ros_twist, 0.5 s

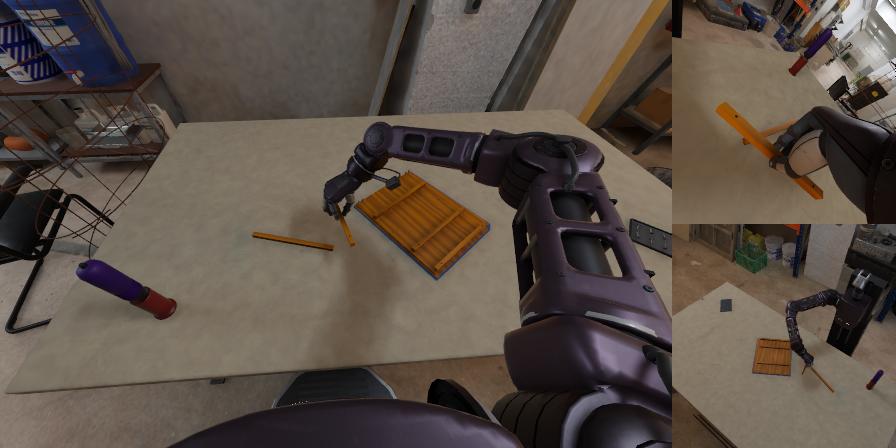R 494 -43 99, 0 0 -100, -27 96 1, 7, tips 13 27 105, 18 46 106, 3 46 105, -10 45 102, -24 41 92. Base. Head -4 53. Camera 126 -8 542, 61 -5 -79, -8 -100 0

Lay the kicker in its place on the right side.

twist: {linear: {x: 0.021, y: -0.021, z: 0.005}, angular: {x: -0.01, y: 0.01, z: -0.12}}
gripper: {position: 0.000}
thumb: {thumb_x: 0.000, thumb_y: 0.000, thumb_z: 0.000}
index: {index_x: 0.000, index_y: 0.000, index_z: 0.000}
middle: {middle_x: 0.000, middle_y: 0.000, middle_z: 0.000}
ring: {ring_x: 0.000, ring_y: 0.000, ring_z: 0.000}
little: {little_x: 0.000, little_y: 0.000, little_z: 0.000}
cmd_vel: {linear: {x: 0.000, y: 0.000}, angular: {z: 0.000}}
head: {pan: 0.00, tilt: 0.00}
